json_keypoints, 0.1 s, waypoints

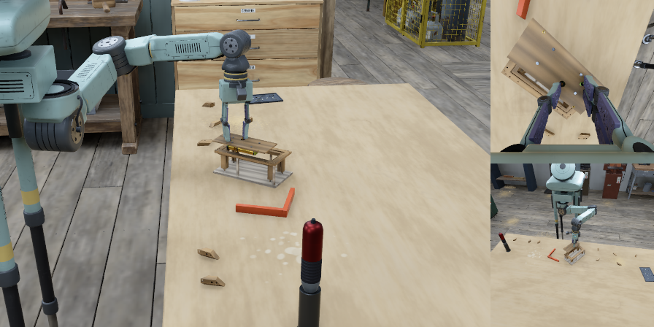R 668 200 135, -1 -7 -100, -99 -13 2, 39. Base. Camera 559 -1406 760, 8 91 -41, 100 -9 0
{"arm": {"points": [669.6, 208.1, 254.3, 697.7, 204.0, 134.1, 639.3, 196.3, 135.1]}, "base": [0.0, 0.0, 0.000]}

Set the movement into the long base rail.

{"arm": {"points": [689.5, 239.0, 243.4, 714.4, 231.4, 123.7, 665.3, 224.9, 124.1]}}
